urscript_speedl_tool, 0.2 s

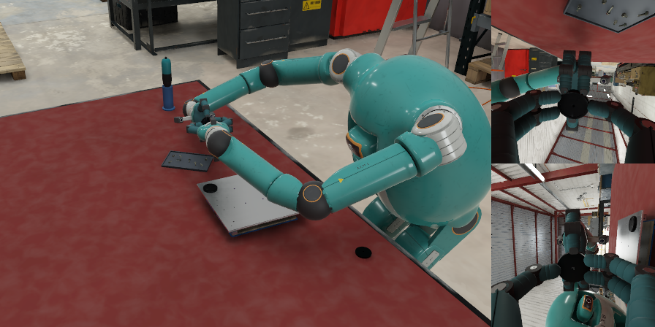R -95 752 1474, 27 -26 -93, 7 97 -25, 28, tips 0 -24 130, 12 21 130, -12 21 130. L -97 756 1480, -20 23 95, -98 2 -21, 32, tips 0 26 129, 12 -23 131, -12 -24 131. Base. Camera 913, 1 52 86, 100 -2 0

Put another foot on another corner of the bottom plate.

speedl(in_tool([0.000, 0.000, 0.000, 0.00, 0.00, 0.00]), a=5) # right
rq_move(195) # right
set_thumb([0.000, -0.028, 0.005]) # right
set_index([0.000, 0.027, 0.009]) # right
set_middle([0.000, 0.017, 0.004]) # right
speedl(in_tool([0.000, 0.000, 0.000, 0.00, 0.00, 0.00]), a=5) # left
rq_move(219) # left
set_thumb([0.000, 0.000, 0.000]) # left
set_index([0.000, 0.000, 0.000]) # left
set_middle([0.000, 0.000, 0.000]) # left
set_base([0.000, 0.000, 0.00])
